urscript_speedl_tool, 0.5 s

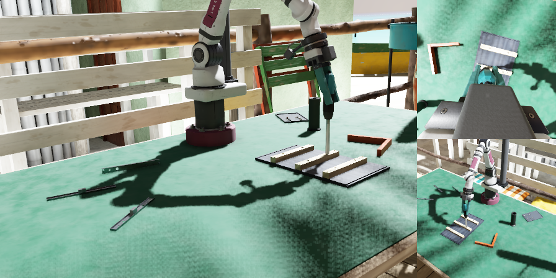R 317 219 1149, 25 94 -23, -68 0 -73, 27. Camera 396, -1 26 96, 100 5 0

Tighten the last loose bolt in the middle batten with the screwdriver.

speedl(in_tool([0.026, -0.042, 0.003, -0.21, -0.13, -0.09]), a=5)
rq_move(255)
